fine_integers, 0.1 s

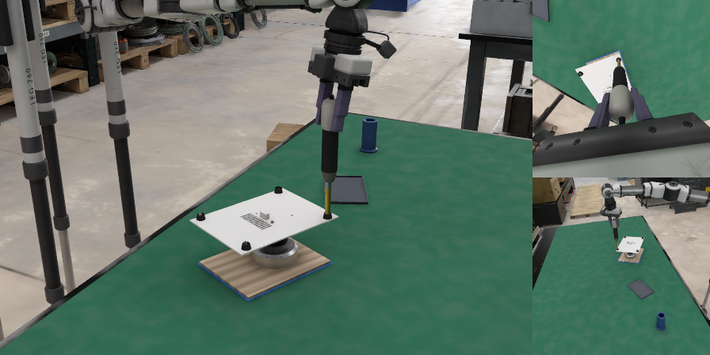R 904 -205 286, -9 -15 -98, 87 -50 0, 34. Base. Camera 1331 -1240 670, -43 81 -40, 88 47 -1
90444,-20520,28621,26361,15245,-2419,3399,0,0,0

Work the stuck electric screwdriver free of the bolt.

90274,-20431,28671,26417,15291,-2537,0,10,-15,-2
